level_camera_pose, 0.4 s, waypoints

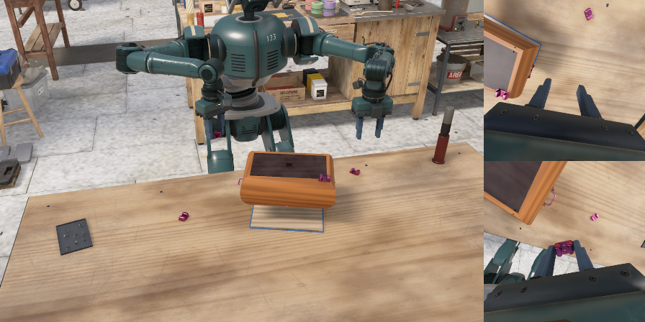R -102 722 1339, 0 100 0, -73 0 -68, 35. L 374 721 1309, 0 100 0, 99 0 14, 50. Base. Camera 994, -1 53 85, 100 3 0
R474680585500600500427500432035 L593680577500600500599500514050 B500500500

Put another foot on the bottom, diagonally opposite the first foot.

R474681585500600500427500431000 L593680577499600501599500514050 B501502612
